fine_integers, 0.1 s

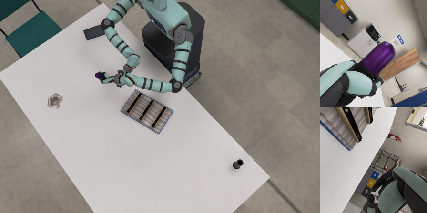R 592 124 157, 78 -44 -45, 49 87 0, 2, tips 15 28 90, 15 50 92, 6 36 62. L 652 74 320, 10 -99 10, -97 -7 24, 0, tips 30 -52 87, 16 -29 66, 4 -26 64. Base. Camera 832 984 1909, -19 -29 -94, -76 64 -5
59157,12360,15676,5232,19892,-3176,247,1459,2821,9042,1504,5012,9181,555,3645,6198,65172,7398,31978,12897,-9129,11445,0,2993,-5165,8731,1635,-2893,6634,447,-2578,6355,0,0,0

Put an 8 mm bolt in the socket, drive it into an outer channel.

59138,12359,15693,5232,19890,-3174,214,1468,2828,9042,1492,5005,9172,553,3653,6149,65420,7356,32588,12942,-9157,11437,0,2799,-6254,8039,1641,-3694,4235,477,-3659,4586,0,-24,0
